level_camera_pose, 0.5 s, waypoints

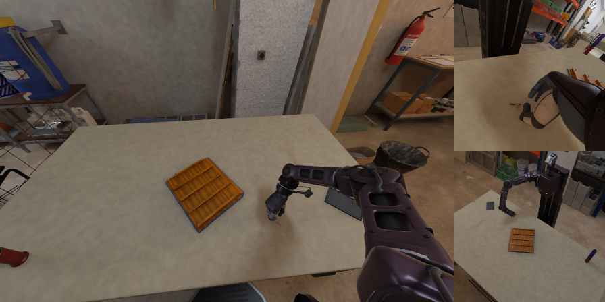R 207 652 252, 16 95 -26, -85 -1 -53, 6, tips 15 26 91, 15 52 92, 5 37 62, -8 34 55, -18 32 50. Base. Head -5 45. Camera 684, 0 71 70, 100 0 0
R552663313516595474415499447006t500500500i500500500m500500500r500500500l500500500 B500500500 E500500

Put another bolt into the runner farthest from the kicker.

R552667313516595474416500446005t500500499
